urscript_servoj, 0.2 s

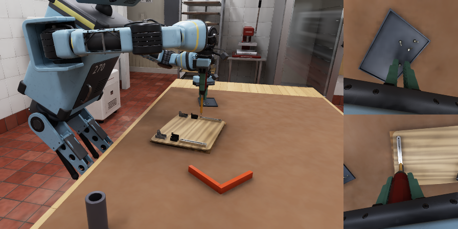R joints 125 9 -92 74 95 -90 65, 562 -10 163, 0 0 -100, -1 -100 0, 30. L joints 83 43 -55 94 65 -99 -17, 539 288 26, 0 1 -100, -84 -55 0, 13. Torso joints 367. Base. Camera 662 -1072 426, -20 92 -35, 98 22 2
servoj([2.1870, 0.1591, -1.6133, 1.2914, 1.6659, -1.5701, 1.1384]) # right
rq_move(184) # right
servoj([1.4546, 0.7585, -0.9540, 1.6374, 1.1293, -1.7359, -0.2881]) # left
rq_move(226) # left
set_torso([0.367])
set_base([0.000, 0.000, 0.0000])

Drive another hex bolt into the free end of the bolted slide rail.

servoj([2.1882, 0.1593, -1.6125, 1.2921, 1.6666, -1.5712, 1.1390]) # right
rq_move(254) # right
servoj([1.4431, 0.7568, -0.9595, 1.6301, 1.1195, -1.7188, -0.3006]) # left
rq_move(219) # left
